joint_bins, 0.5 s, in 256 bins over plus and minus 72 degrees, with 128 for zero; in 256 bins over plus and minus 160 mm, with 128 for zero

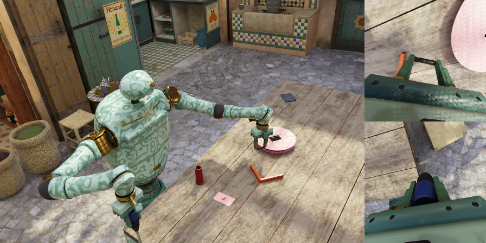R joints 120 73 -96 107 144 -126 79, 446 -396 283, 0 0 -100, 1 -100 0, 37. L joints 52 45 -21 76 109 -141 29, 527 445 101, -4 -6 -100, 52 85 -7, 48. Torso joints 274. Base. Camera 1145 -805 1173, -58 61 -54, 77 63 -11

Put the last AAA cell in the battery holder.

128 128 128 128 128 128 128 47 136 123 136 107 116 128 102 87 128 128 128 128
